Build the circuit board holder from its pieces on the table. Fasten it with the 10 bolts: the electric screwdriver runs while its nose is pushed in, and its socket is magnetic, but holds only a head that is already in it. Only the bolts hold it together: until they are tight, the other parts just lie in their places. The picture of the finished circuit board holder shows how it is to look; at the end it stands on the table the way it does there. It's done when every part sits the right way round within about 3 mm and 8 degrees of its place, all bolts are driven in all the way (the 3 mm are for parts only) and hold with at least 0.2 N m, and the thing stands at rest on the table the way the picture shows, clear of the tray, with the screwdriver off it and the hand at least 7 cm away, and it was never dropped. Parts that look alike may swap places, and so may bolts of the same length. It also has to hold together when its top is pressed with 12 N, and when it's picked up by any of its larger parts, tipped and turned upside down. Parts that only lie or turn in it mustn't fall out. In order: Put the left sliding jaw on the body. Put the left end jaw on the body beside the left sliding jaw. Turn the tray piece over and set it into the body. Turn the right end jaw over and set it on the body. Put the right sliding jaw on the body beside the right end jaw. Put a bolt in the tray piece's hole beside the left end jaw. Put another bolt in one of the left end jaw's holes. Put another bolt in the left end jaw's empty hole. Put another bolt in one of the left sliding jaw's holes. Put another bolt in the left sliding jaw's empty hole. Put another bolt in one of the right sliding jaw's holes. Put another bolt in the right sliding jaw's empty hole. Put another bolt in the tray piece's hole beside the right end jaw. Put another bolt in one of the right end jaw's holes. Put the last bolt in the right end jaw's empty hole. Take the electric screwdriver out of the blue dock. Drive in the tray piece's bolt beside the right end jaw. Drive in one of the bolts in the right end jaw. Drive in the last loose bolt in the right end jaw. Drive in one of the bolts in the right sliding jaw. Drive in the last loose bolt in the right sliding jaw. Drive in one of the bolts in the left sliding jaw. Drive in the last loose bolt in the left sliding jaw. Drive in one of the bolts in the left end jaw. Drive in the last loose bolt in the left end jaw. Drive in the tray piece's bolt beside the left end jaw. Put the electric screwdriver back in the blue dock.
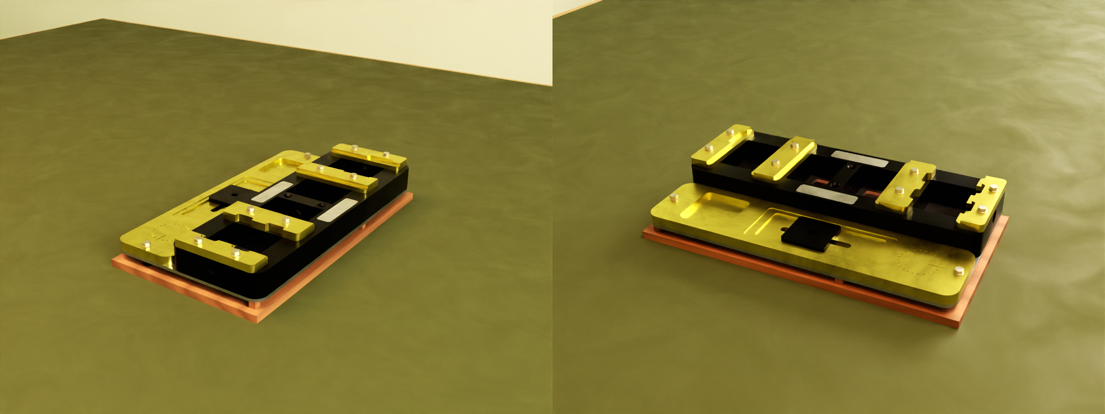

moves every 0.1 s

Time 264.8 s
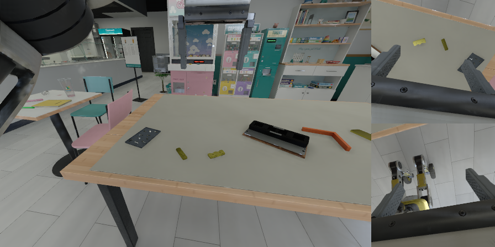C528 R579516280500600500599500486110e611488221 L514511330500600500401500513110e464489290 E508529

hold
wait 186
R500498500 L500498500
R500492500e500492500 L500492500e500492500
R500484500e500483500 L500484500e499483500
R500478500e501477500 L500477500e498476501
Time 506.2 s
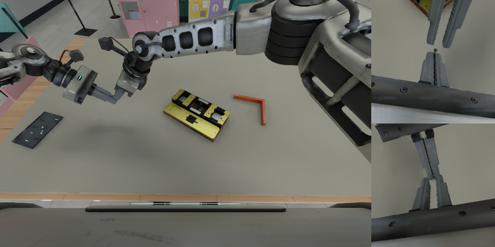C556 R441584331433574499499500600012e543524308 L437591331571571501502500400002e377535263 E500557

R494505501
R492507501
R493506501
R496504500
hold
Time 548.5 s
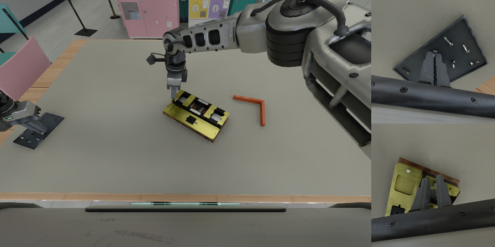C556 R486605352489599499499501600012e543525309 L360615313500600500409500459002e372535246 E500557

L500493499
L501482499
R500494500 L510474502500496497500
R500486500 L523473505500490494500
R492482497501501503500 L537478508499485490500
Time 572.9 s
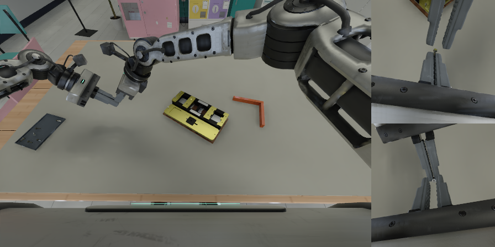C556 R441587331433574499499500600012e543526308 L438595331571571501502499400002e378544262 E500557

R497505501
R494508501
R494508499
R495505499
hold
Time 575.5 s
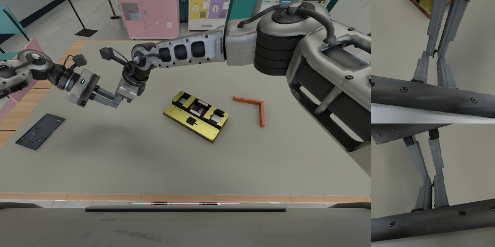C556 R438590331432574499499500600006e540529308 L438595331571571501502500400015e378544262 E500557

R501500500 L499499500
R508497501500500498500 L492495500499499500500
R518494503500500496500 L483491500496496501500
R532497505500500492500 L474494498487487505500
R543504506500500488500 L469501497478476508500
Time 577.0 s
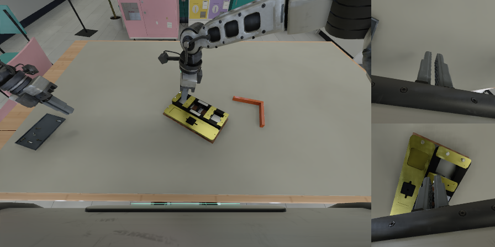C556 R498600343487599500498500600006e560514308 L392599323536593501592464519008e374536252 E500557

R506513500 L464507495486461510500
R501508501 L465508495488461510500
L464508494489460510500
L464508494490459510500
L465507493492459510500
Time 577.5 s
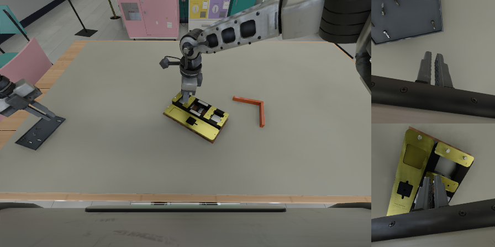C556 R499603344489599500498499600006e559515309 L373603320518598501556489582008e373535250 E500557

L465506493493459510500
L465506494495459510500
L466506495497461510500
L472505495498468508500e499496500
L480503496499476506500
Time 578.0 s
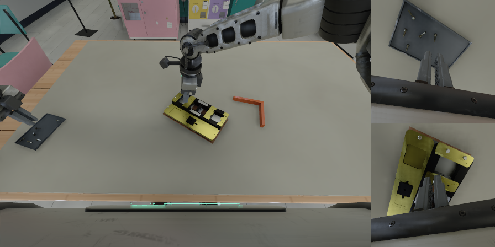C556 R499602344489599500498499600006e559515309 L356606317502600500492500600008e373534249 E500557

L489500499500486503500
hold
L500500500
hold
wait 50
R500501500 L499502500
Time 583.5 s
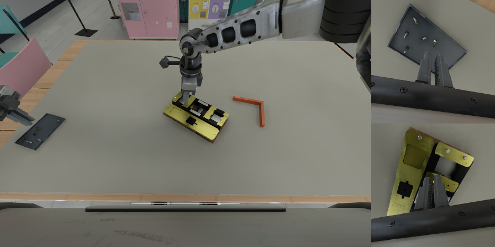C556 R499602344489599500498499600006e559515309 L354606316500600500485500599008e373533249 E500557

R501503499 L499509500
R501505499 L500515500
R500504500 L500517500
R500503500 L500516501
L500514501
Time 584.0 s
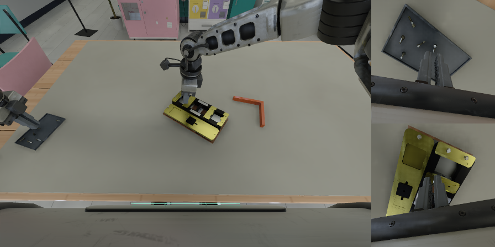C556 R499604343489599500498499600006e559516309 L354612316500600500485500599008e373536251 E500557

L500510500
R500501500 L500506500
R500502500 L500504500
R501502501 L500503500
L499503500
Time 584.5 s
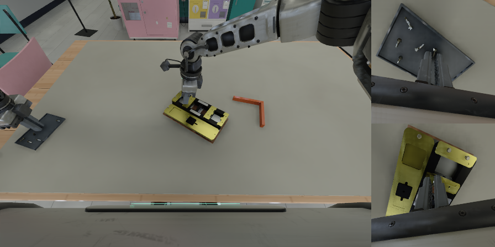C556 R499605343489599500498499600006e559516309 L354617316500600500485500599008e374537252 E500557

R499501501 L499502500
R498501500 L500502500
R499500499
R500500498
R500501499
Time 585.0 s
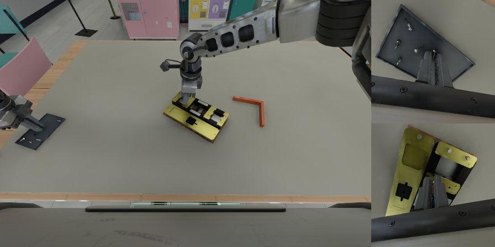C556 R499605343489599501498499600006e559516309 L353617316500600500485500599008e374537252 E500557

R500501501
hold
hold
hold
hold
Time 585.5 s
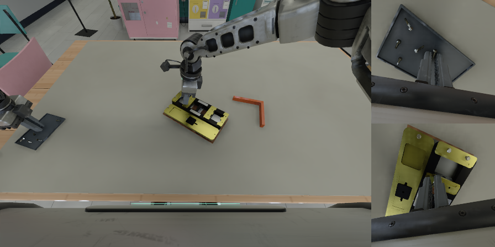C556 R499605343489599500498499600006e559517309 L353617317500600500485500599008e374537252 E500557

hold
hold
hold
hold
hold
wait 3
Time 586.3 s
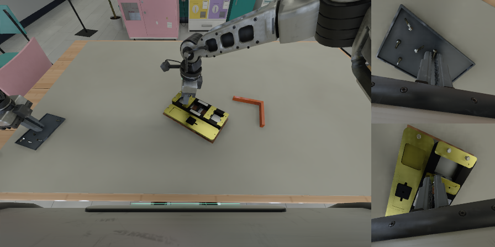C556 R499605343489599500498499600006e559517309 L353617316500600500485500599008e374537252 E500557

hold
hold
hold
hold
R500501500500500500505 L500501500500500500497
R499502500
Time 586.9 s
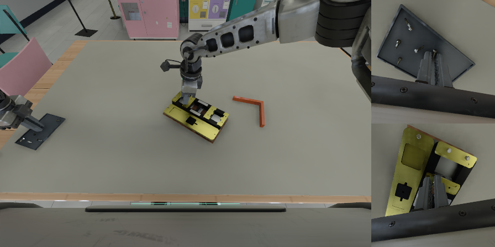C556 R499605343489599500498499600006e559517309 L353617316500600500485500599007e374537252 E500557

R499503500
R500503500 L500501500500500500497
R500503500
hold
R500501500500500500514 L500501500500500500505
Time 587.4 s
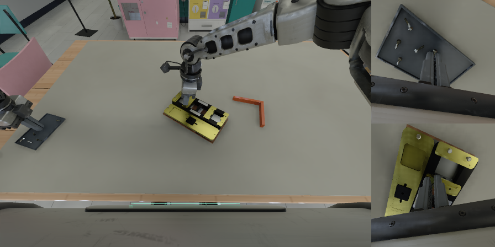C556 R499606343489599500498499600006e558518309 L353617317500600500485500599002e374537252 E500557

R500501500500500500506
hold
hold
hold
hold
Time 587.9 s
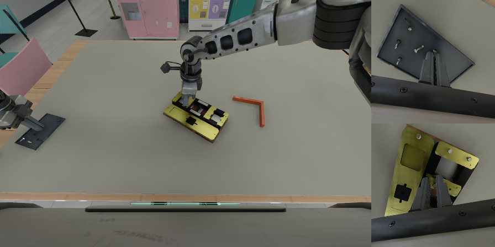C556 R499607343489599500498499600012e558518309 L353617317500600500485500599002e374537252 E500557

L500500500
L500490500
R500499500 L501479500500501500500
R500494500 L508473501500508498500
R499489500 L518475502500518496500
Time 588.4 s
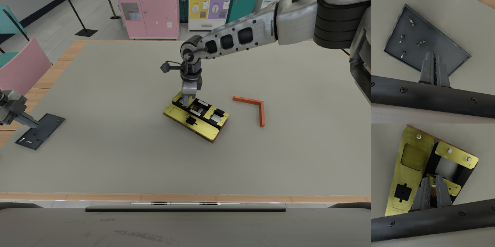C556 R499606343489599500498499600012e559517309 L355610317501600500489500599002e373535250 E500557

R494485499500500501500 L528483504501530493500
R488484498500500503500 L534491505503539490500
R480487496500500506500 L537494506505543489500
R472491494500500509500 L538495506506543489500
R468493492499500510500 L539495506508543490500
